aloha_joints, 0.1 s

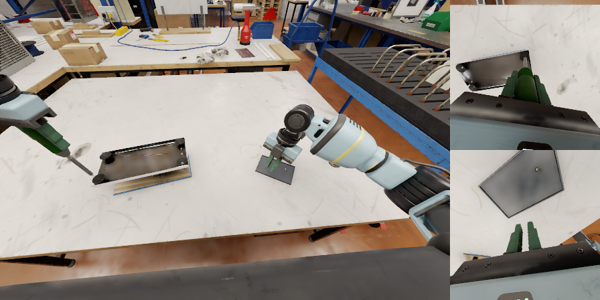R joints 83 40 -59 95 80 -95 -84, 502 -202 70, -14 22 -97, -75 -66 -5, 12. L joints 124 66 -81 102 96 -105 24, 478 393 272, 0 0 -100, 22 98 0, 30. Torso joints 401. Base. Camera 193 -6 542, 65 -5 -76, -8 -100 0
[2.170, 1.159, -1.406, 1.777, 1.683, -1.835, 0.418, 0.28, 1.453, 0.703, -1.024, 1.659, 1.397, -1.662, -1.474, 0.11, 0.401, 0.000, 0.000, 0.000]

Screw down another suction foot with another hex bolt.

[2.171, 1.158, -1.406, 1.776, 1.684, -1.838, 0.419, 0.01, 1.461, 0.737, -1.043, 1.673, 1.367, -1.658, -1.715, 0.11, 0.401, 0.000, 0.000, 0.000]
